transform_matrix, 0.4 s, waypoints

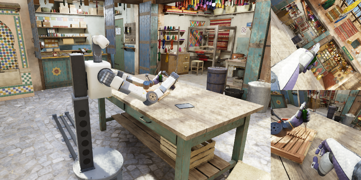R 660 -62 113, -28 41 -87, 82 57 0, 1, tips 17 35 106, 18 59 108, 6 43 74, -10 40 66, -21 39 60. L 783 140 191, 77 -60 22, -58 -80 -14, 0, tips 68 -94 79, 22 -47 89, 5 -41 83, -11 -39 79, -29 -48 79. Base. Camera -282 -1468 609, 39 88 -28, 91 -41 -1
right matrix: -0.498 0.820 -0.284 0.660 0.709 0.573 0.412 -0.062 0.500 0.004 -0.866 0.113; gripper: 0.001; thumb: 0.017 0.035 0.106; index: 0.018 0.059 0.108; middle: 0.006 0.043 0.074; ring: -0.010 0.040 0.066; little: -0.021 0.039 0.060
left matrix: -0.258 -0.580 0.773 0.783 0.021 -0.803 -0.596 0.140 0.966 -0.138 0.219 0.191; gripper: 0.000; thumb: 0.068 -0.094 0.079; index: 0.022 -0.047 0.089; middle: 0.005 -0.041 0.083; ring: -0.011 -0.039 0.079; little: -0.029 -0.048 0.079
base: 0.000 0.000 0.000

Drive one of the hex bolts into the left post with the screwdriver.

right matrix: -0.497 0.820 -0.285 0.661 0.709 0.573 0.412 -0.062 0.501 0.003 -0.866 0.112
left matrix: -0.248 -0.573 0.781 0.783 0.022 -0.810 -0.587 0.140 0.969 -0.128 0.213 0.189; thumb: 0.064 -0.095 0.080; index: 0.022 -0.046 0.085; middle: 0.005 -0.041 0.079; ring: -0.011 -0.039 0.076; little: -0.029 -0.047 0.078
base: 0.000 0.000 0.001
